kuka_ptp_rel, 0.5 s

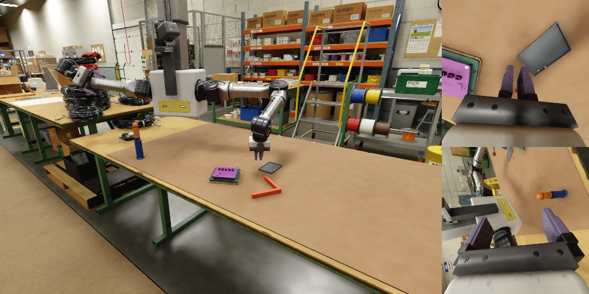R joints 126 78 -105 114 -21 78 6, 365 -280 425, -20 84 -50, 44 -38 -82, 92. L joints 63 94 -83 108 94 -84 29, 306 550 84, -25 -8 -97, -27 96 -1, 12. Torso joints 261. Base. Camera 1393 707 537, -89 -29 -35, -30 96 -2

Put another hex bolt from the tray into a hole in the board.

L: PTP_REL {A1 -1.30, A2 -1.61, A3 -0.02, A4 -11.50, A5 12.18, A6 -6.22, A7 5.10}
